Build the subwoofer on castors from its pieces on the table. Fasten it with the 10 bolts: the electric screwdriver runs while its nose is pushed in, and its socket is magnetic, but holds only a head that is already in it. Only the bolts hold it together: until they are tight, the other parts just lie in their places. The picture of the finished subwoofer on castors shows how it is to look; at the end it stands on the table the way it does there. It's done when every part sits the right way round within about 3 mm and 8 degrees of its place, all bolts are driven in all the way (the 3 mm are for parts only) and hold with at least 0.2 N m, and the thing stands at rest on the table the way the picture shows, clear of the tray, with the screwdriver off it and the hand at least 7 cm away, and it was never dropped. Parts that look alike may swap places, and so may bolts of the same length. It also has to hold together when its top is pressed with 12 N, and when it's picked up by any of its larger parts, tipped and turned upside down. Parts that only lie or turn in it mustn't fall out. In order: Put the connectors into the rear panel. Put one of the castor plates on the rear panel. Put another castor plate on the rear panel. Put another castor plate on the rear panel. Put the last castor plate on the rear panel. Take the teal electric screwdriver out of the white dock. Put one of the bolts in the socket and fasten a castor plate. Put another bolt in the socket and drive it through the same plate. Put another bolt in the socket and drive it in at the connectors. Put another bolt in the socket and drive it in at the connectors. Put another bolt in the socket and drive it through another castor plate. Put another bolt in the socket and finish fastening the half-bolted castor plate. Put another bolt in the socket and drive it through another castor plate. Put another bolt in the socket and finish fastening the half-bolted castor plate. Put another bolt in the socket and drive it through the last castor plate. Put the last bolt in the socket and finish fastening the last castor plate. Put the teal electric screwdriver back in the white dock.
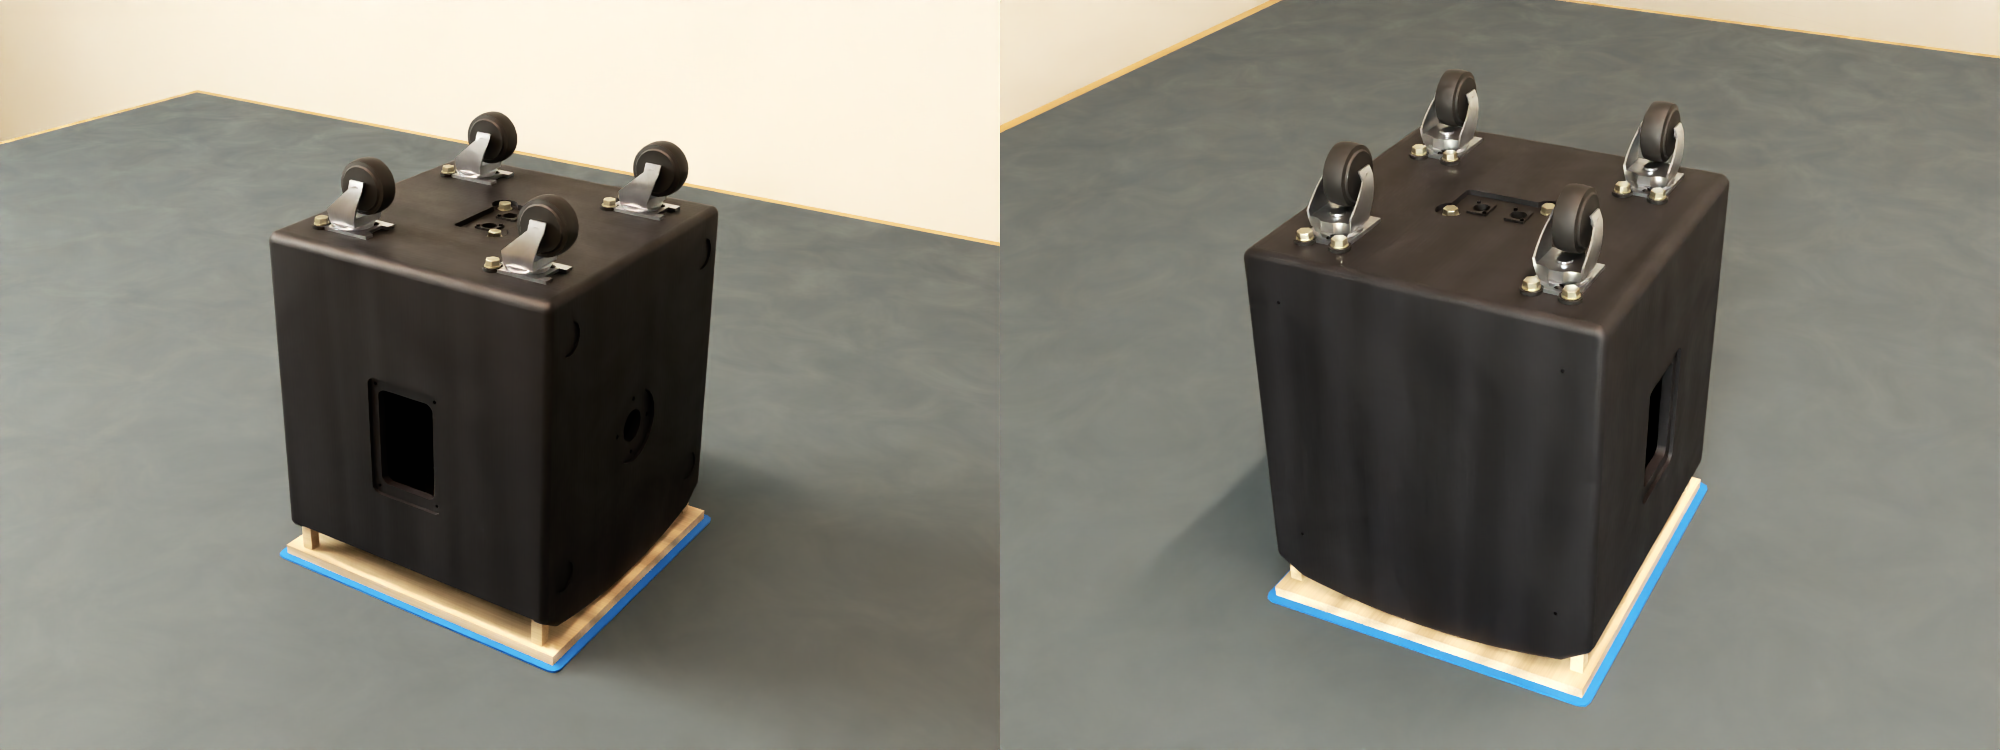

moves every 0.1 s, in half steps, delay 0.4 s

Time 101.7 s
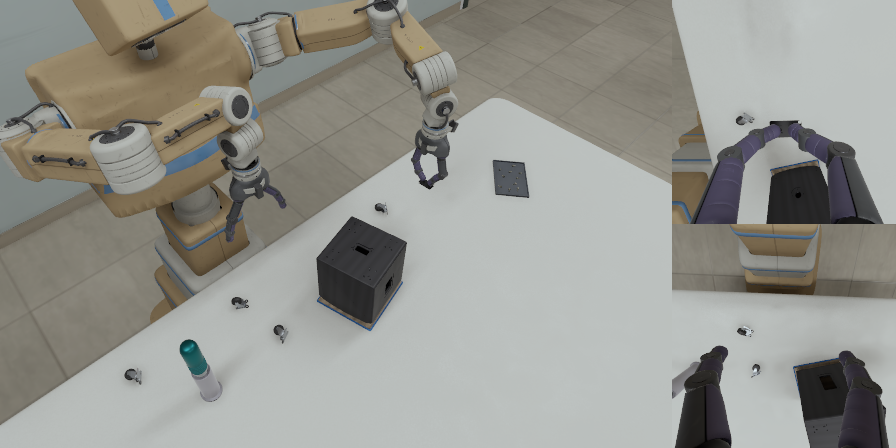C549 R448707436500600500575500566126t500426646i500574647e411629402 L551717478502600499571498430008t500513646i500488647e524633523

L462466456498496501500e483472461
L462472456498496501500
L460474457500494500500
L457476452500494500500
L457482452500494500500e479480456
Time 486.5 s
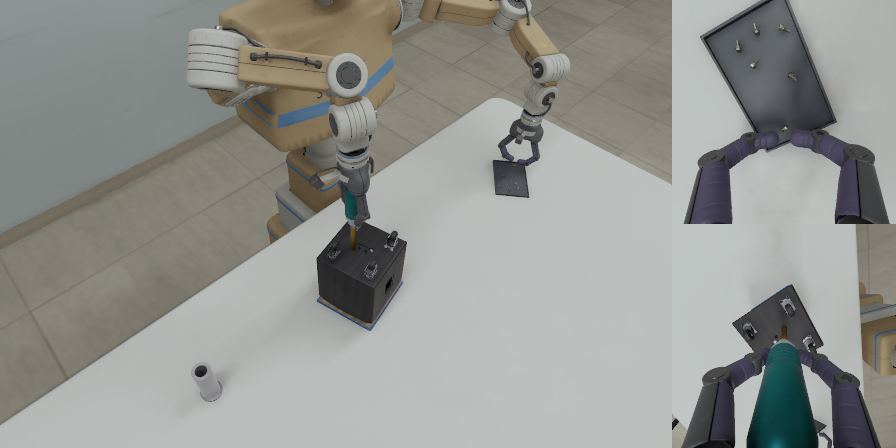C549 R504686420502600501462500592025t500478646i500520646e448603429 L630755532493599489415500553010t500514630i500487630e613662582

hold
hold
hold
hold
hold
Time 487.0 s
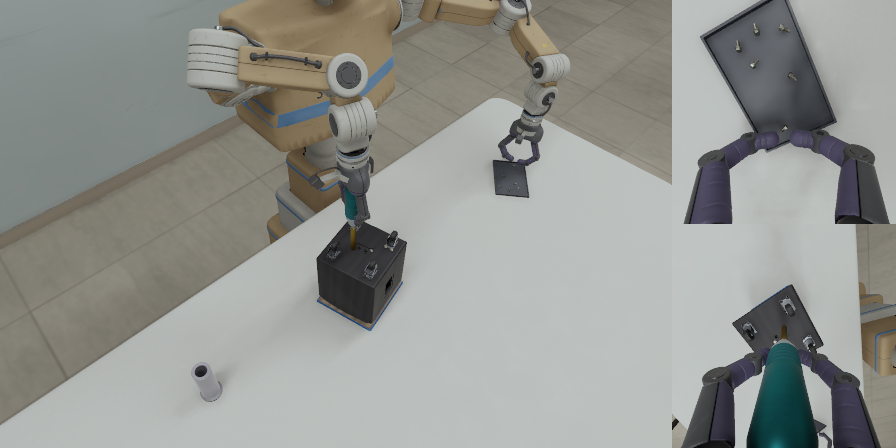C549 R504686420502600501462500592025t500478646i500520646e448603429 L630755532493599489415500553010t500514630i500487630e613662582

hold
hold
hold
hold
hold
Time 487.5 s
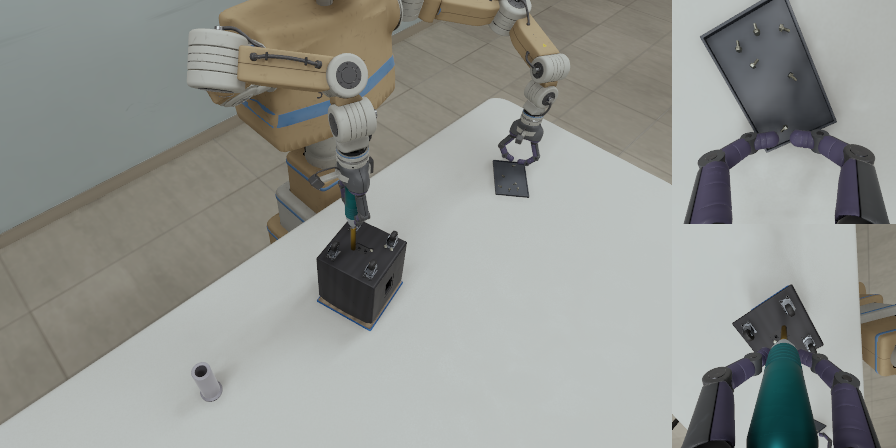C549 R504686420502600501462500592025t500478646i500520646e448603429 L630755532493599489415500553010t500514630i500487630e613662582

hold
hold
hold
hold
hold
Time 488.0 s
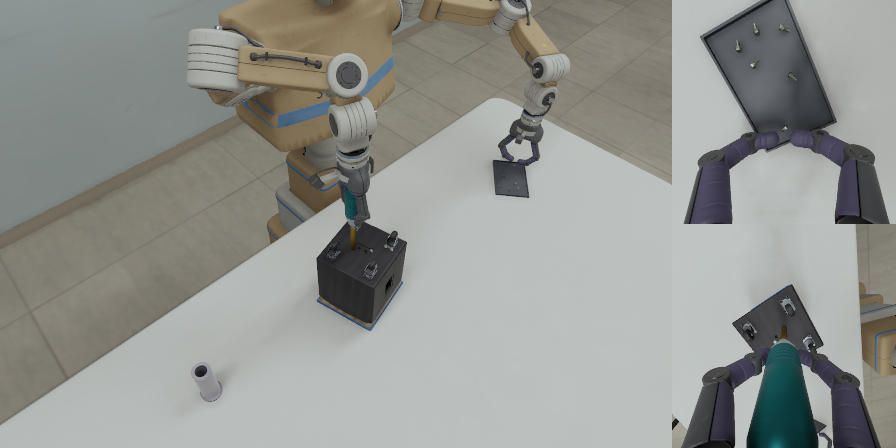C549 R504686420502600501462500592025t500478646i500520646e448603429 L630755532493599489415500553010t500514630i500487630e613662582

hold
hold
hold
hold
hold
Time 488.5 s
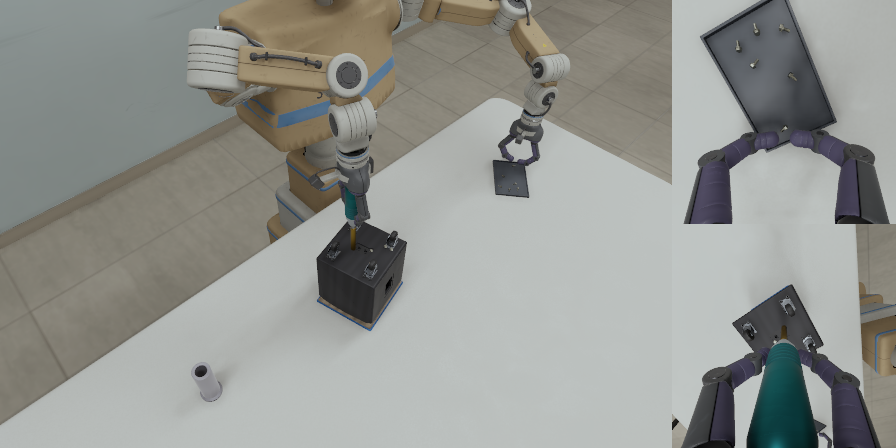C549 R504686420502600501462500592025t500478646i500520646e448603429 L630755532493599489415500553010t500514630i500487630e613662582

hold
hold
hold
hold
R497500502
